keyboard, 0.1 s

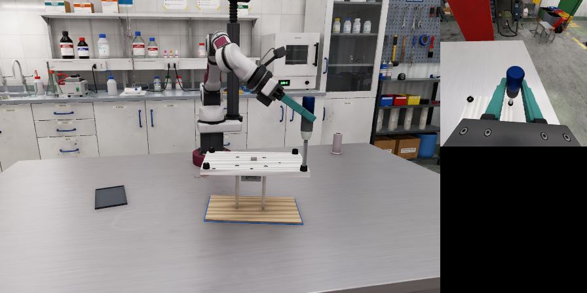R 222 145 762, 82 57 -6, -7 0 -100, 30. Camera 449, 0 28 96, 100 1 0

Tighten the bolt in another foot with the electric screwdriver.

> x30
